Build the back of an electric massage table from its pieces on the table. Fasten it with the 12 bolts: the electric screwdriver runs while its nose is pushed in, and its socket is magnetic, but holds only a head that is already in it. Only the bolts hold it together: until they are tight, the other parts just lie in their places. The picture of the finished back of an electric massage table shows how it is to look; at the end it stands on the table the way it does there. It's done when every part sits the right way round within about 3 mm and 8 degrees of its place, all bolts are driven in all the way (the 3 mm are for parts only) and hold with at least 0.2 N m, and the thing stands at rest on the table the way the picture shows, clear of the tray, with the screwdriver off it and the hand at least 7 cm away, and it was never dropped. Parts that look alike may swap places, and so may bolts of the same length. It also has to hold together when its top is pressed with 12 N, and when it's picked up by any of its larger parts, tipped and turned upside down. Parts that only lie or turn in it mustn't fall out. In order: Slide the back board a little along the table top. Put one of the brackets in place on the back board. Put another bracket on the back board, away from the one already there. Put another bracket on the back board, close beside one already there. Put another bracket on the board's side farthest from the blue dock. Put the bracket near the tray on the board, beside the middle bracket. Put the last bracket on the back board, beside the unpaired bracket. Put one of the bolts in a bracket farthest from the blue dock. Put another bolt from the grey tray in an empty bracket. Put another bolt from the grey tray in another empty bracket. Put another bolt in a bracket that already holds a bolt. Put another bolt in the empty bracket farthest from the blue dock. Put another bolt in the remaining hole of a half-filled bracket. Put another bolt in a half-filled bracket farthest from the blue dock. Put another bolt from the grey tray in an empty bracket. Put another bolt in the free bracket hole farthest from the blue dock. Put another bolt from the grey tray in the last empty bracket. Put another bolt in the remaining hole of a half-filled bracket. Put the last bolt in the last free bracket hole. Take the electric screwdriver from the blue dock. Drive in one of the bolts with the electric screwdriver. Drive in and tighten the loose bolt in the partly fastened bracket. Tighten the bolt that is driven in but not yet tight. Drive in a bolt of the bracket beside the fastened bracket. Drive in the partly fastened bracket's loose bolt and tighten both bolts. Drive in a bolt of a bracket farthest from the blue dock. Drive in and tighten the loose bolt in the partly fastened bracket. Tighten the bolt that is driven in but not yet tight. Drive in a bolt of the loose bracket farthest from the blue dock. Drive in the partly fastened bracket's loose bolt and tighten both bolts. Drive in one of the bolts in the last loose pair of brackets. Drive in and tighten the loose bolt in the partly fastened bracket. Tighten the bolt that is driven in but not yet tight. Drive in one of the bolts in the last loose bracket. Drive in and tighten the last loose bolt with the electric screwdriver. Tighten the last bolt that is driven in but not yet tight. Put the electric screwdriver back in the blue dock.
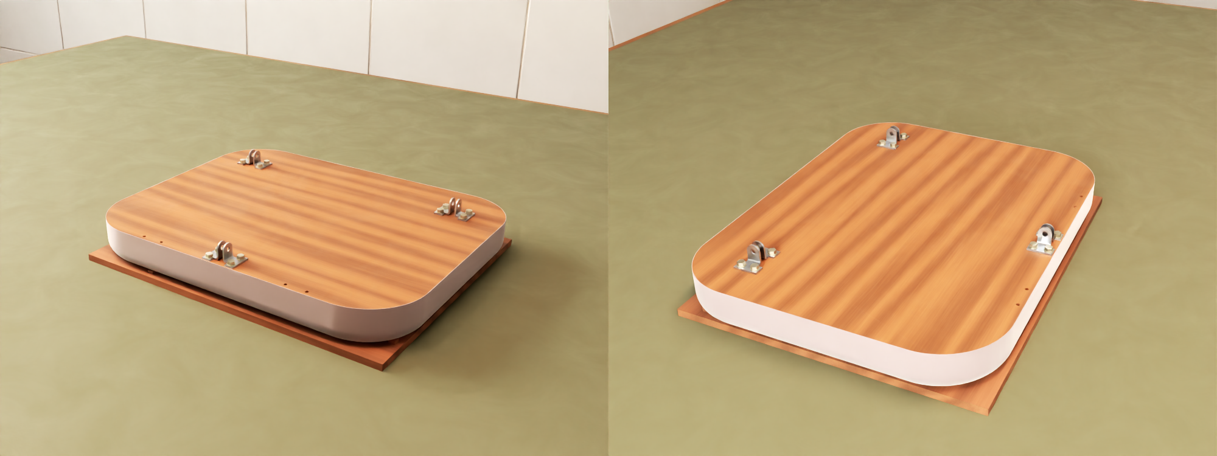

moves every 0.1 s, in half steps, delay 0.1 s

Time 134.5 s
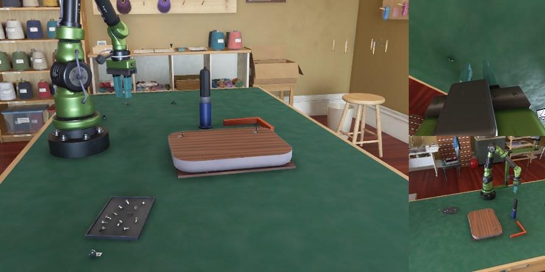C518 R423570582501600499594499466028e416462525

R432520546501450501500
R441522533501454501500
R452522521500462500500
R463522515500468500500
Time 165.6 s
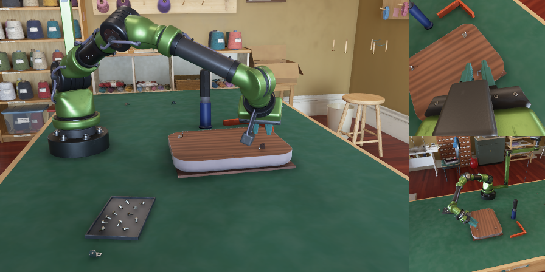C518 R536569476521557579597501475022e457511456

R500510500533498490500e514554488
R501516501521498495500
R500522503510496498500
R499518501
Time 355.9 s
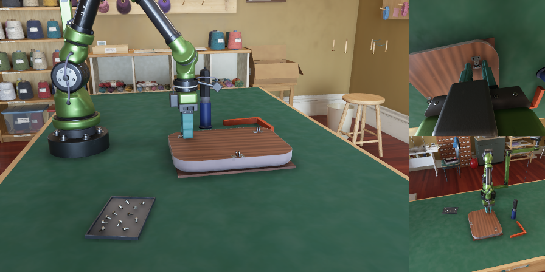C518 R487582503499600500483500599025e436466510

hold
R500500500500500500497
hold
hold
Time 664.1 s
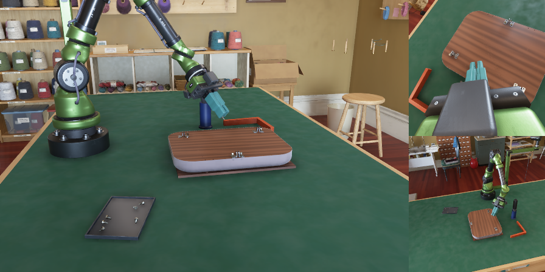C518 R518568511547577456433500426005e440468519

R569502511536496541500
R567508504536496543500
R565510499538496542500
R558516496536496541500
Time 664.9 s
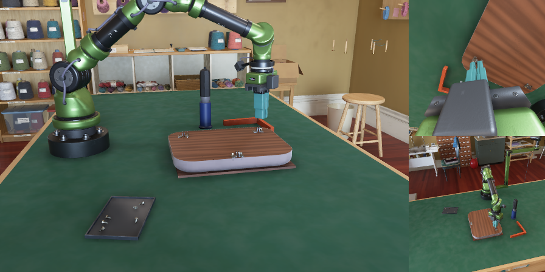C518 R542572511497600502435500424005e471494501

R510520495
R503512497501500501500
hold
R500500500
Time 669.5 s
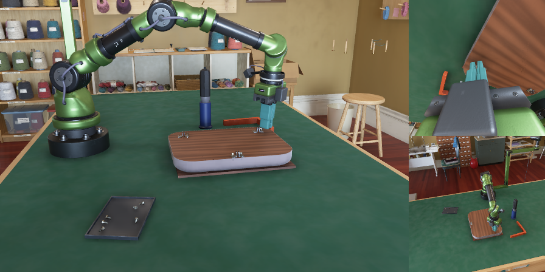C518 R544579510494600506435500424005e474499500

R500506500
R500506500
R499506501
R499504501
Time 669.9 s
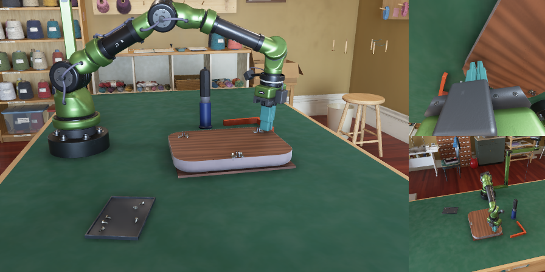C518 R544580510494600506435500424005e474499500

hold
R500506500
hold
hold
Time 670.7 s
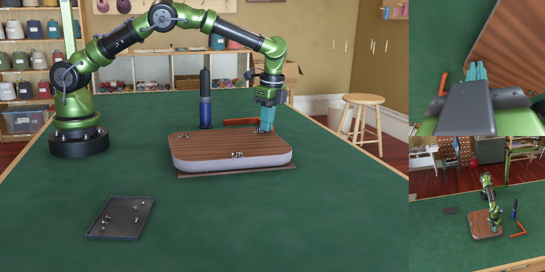C518 R544580510494600506435500424005e474499500

hold
hold
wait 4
R499504501
R497504503
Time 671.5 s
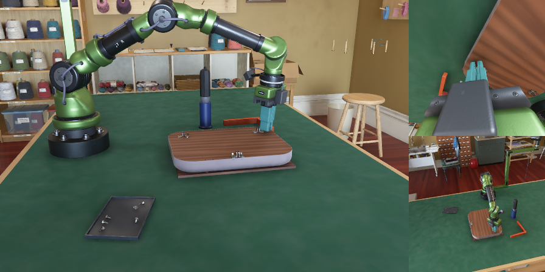C518 R544580510494600506435500424005e474499500

R497504500
R498502496
R501500496
R503500500
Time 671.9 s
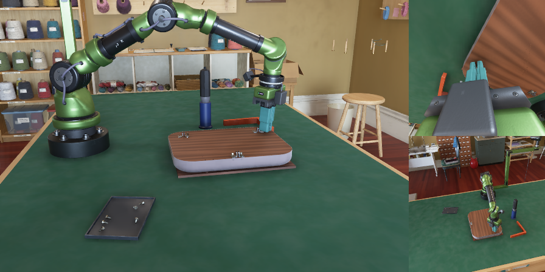C518 R544580510494600506435500424005e474499500

hold
R500500503
R497500503
R497498500
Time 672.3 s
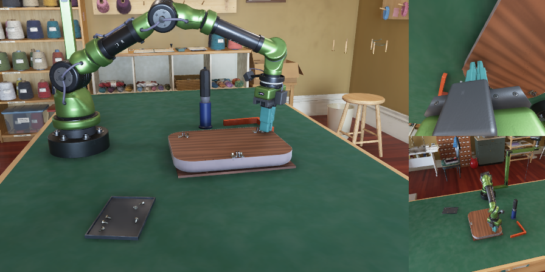C518 R544580510494600506435500424005e474499500

R501498496
R504500496
R503502500
R502500504
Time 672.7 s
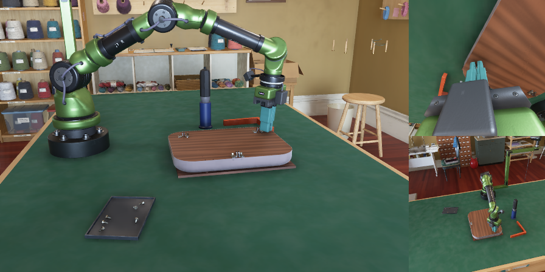C518 R544580510493600506435500424005e474499500

R499500504
hold
R499500499
hold
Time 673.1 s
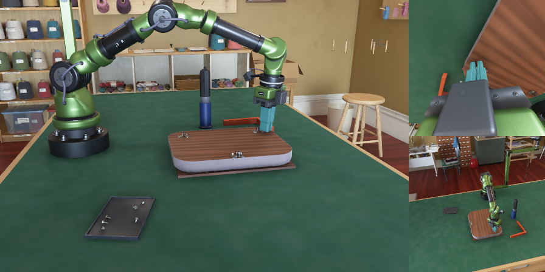C518 R544580510494600506435500424005e474499500

hold
hold
hold
hold
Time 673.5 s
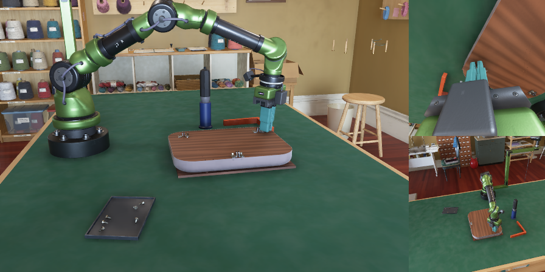C518 R544580510494600506435500424005e474499500

hold
hold
hold
hold
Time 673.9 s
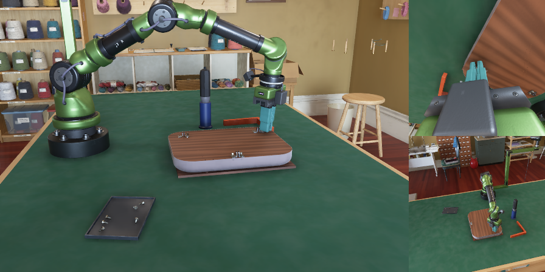C518 R544580510494600506435500424005e474499500

hold
R501502499
hold
R500504500
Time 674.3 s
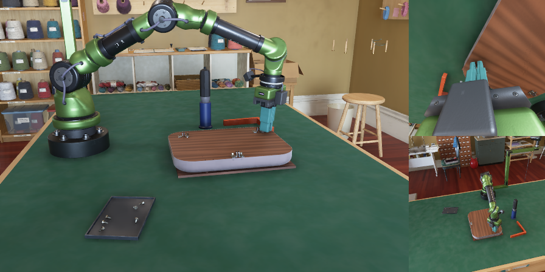C518 R544581510493600506435500424005e474499500

hold
R500504500
R500506500
hold
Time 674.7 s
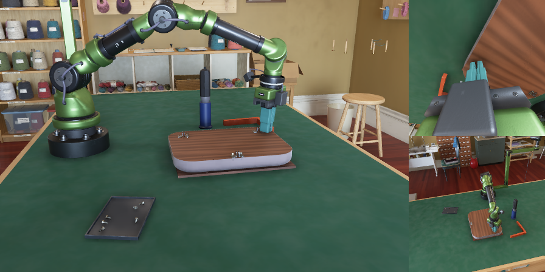C518 R544581510493600506435500424005e474499500

hold
hold
hold
hold
hold
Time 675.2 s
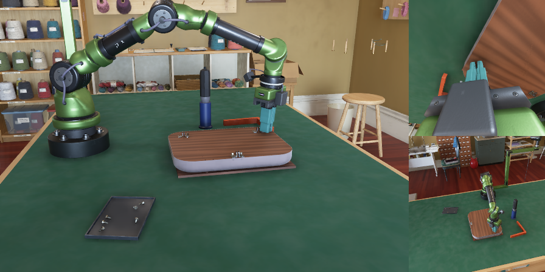C518 R544581510493600506435500424005e474499500

hold
hold
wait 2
R497506500
hold
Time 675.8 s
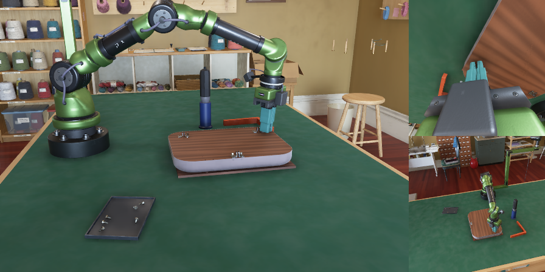C518 R544581510494600506435500424005e474499500

R501506499
hold
R504504501
hold
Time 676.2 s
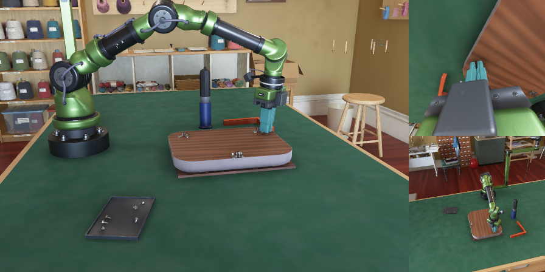C518 R544581510493600506435500424005e474500500

R501504501
R500504500
R500504497
hold
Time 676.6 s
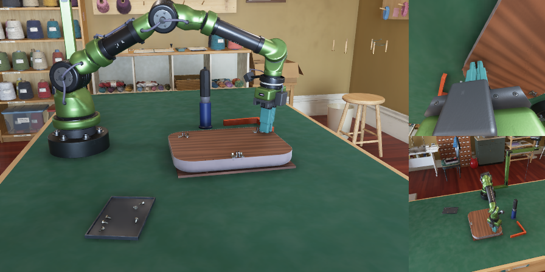C518 R544581510493600506435500424005e474499500

R504504498
hold
R501504499
hold
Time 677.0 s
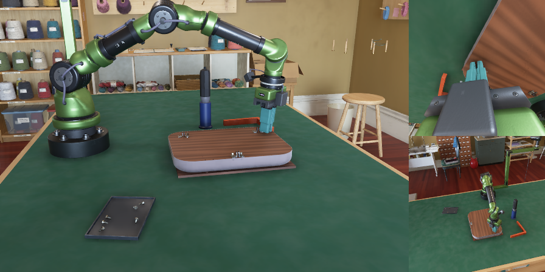C518 R544581510493600506435500424005e474500500

hold
hold
hold
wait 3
R501502499499500499509
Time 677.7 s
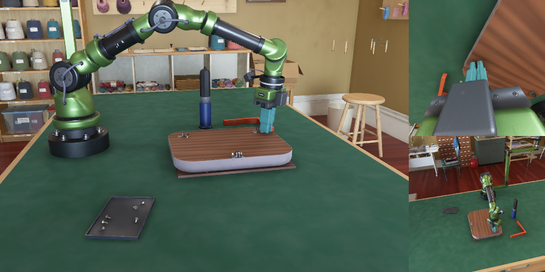C518 R544581510493600506435500424005e474500500

hold
R500502500
hold
hold
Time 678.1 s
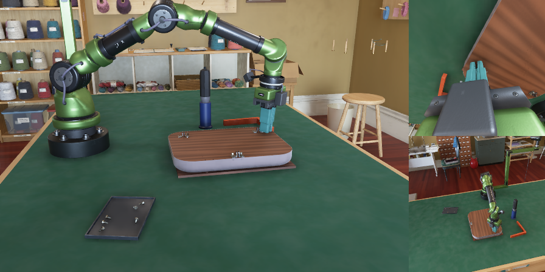C518 R544581510494600506435500424005e474499501

hold
hold
hold
hold
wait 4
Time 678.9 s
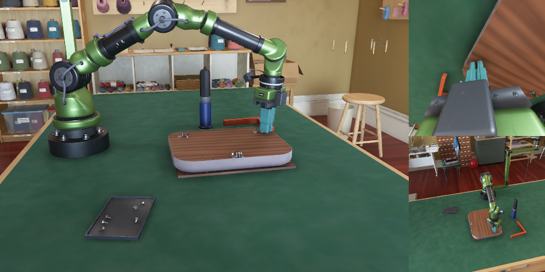C518 R544581510494600506435500424005e474499501

hold
hold
hold
R500502500500500500514
R500502500500500500506
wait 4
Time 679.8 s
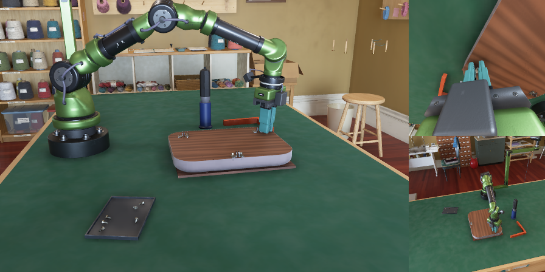C518 R544581510494600506435500424011e474499501

hold
hold
hold
hold
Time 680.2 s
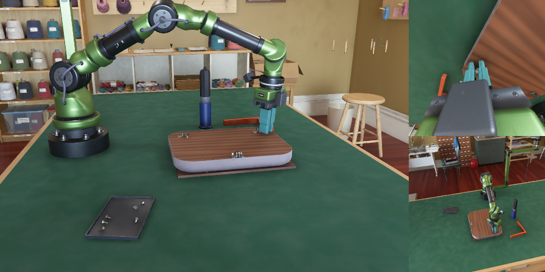C518 R544581510494600506435500424011e474499501

hold
hold
hold
hold
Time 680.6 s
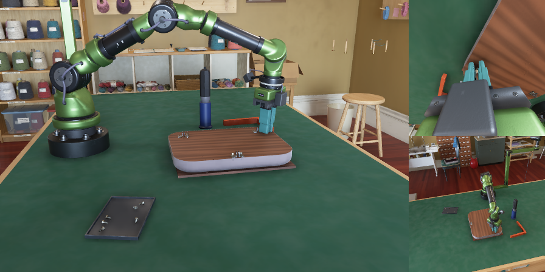C518 R544581510494600506435500424011e474499501

hold
hold
hold
hold
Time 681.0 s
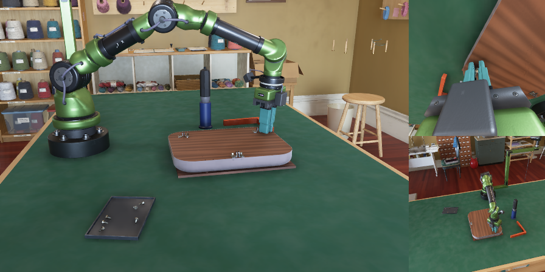C518 R544581510494600506435500424011e474499501

hold
hold
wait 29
R500492500
R501482499500500500497
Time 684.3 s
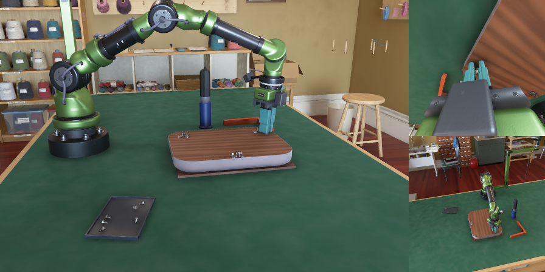C518 R544581510494600506435500424011e474499501

R498470496500500500509
R490462491
R470460473
R451464453
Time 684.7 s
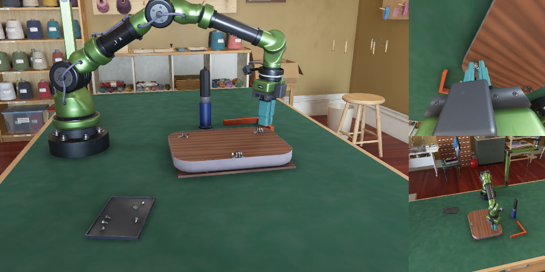C518 R541573508494600506435500424006e470494499

R439470437500498500500e448444462
R434478427500494500500
R432484423499492501500
R431486424500492503500
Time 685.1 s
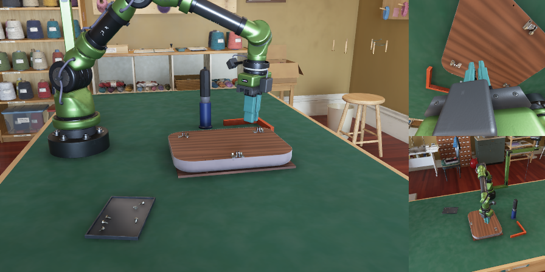C518 R527568493494600505438500422010e459482492

R429490423500492503500
R429494420500492500500
R431494419500490500500
R432494420499488501500
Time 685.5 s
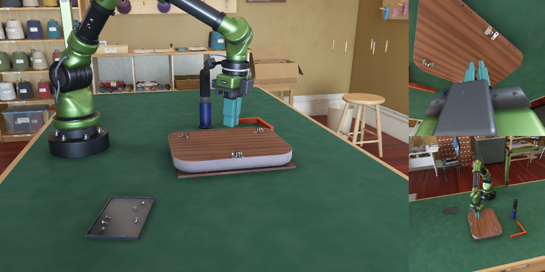C518 R512566476494600505443501418010e447475487

R433496418499488501500
R433498418500488500500
R433502418500488500500
R436508418499488501500e478494488
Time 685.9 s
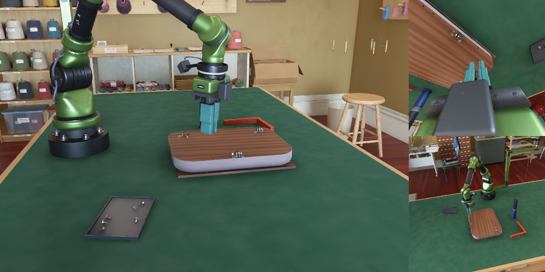C518 R498566458494600504451500413010e439472483

R438510420499488501500e489496498
R439508421499488499500e493496499
R439508421499488499500e493498496
R438510420499486499500e498502493
